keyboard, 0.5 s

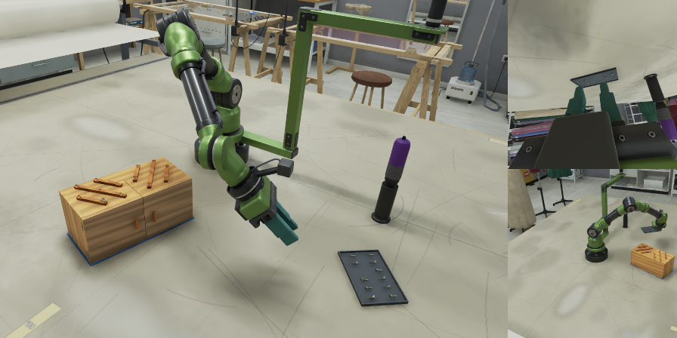R 101 485 589, 66 75 -4, 6 0 100, 25. Camera 1348, 3 51 86, 100 -6 0

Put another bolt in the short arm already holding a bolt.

> d90 f22 s14 q5 l12
